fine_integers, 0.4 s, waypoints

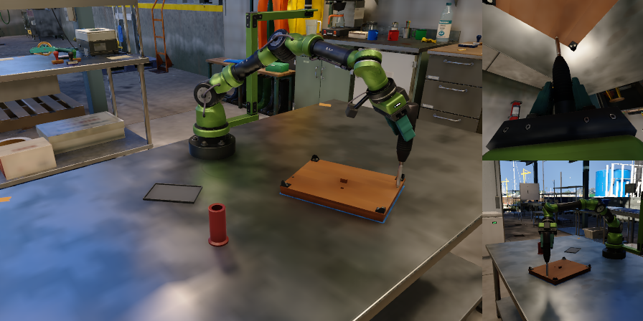R 607 192 190, 27 49 -83, -88 48 0, 37. Camera 1079 -730 534, -71 57 -40, 63 78 -2
60715,19213,19041,-13236,22333,4059,3732

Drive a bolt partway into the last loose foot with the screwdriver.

60785,19166,20104,-13619,22150,4181,2793
